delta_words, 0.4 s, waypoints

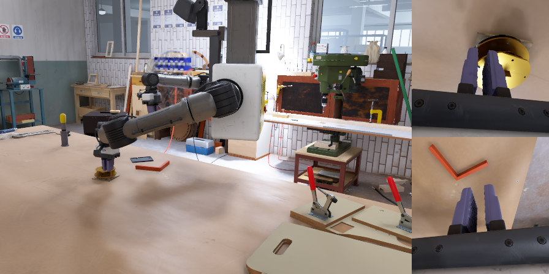R -270 293 1849, 7 100 -4, 53 0 85, 14. L -431 493 1541, -1 100 0, -94 -1 35, 11. Base. Camera 557, 0 22 98, 100 -1 0

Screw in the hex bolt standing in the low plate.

R right 0 L right 13 up 1 away 1 ccw 49 open 3 B500500500
